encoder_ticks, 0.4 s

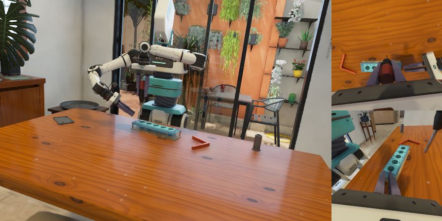R joints 52 46 -73 92 -58 68 -73, 369 -63 96, -35 76 -55, 94 27 -22, 12. L joints 95 17 -83 82 -86 99 68, 484 50 252, -2 0 -100, 2 -100 -1, 34. Torso joints 373. Base. Camera 1725 634 500, -92 -32 -23, -35 93 10
2644,2571,1214,3090,1389,2822,1217,12,3125,2239,1102,2986,1074,3179,2819,34,373,0,0,2048

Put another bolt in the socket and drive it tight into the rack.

2732,2616,1150,3063,1373,2853,1640,12,3148,2198,1105,2869,1069,3194,2745,0,373,0,0,2048
